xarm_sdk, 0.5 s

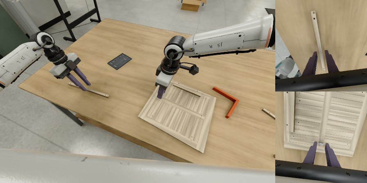R 473 -93 53, 0 1 -100, -89 45 0, 30. L 500 312 43, -10 -33 -94, 96 -28 0, 29. Base. Head 4 55. Camera 142 5 531, 57 4 -82, 7 -100 0
right.set_servo_cartesian([473.4, -92.6, 53.0, 179.8, 0.4, -116.6])
right.set_gripper_position(199)
left.set_servo_cartesian([499.8, 311.7, 42.6, 179.8, 20.3, 73.4])
left.set_gripper_position(190)
base.move(0.0, 0.0, 0.0)
head.move(4.0, 54.9)

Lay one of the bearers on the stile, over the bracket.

right.set_servo_cartesian([473.3, -92.5, 53.0, 179.8, 0.4, -116.6])
left.set_servo_cartesian([497.8, 307.3, 30.3, 179.9, 20.2, 73.5])
base.move(0.1, 0.0, 0.0)
head.move(3.8, 54.9)
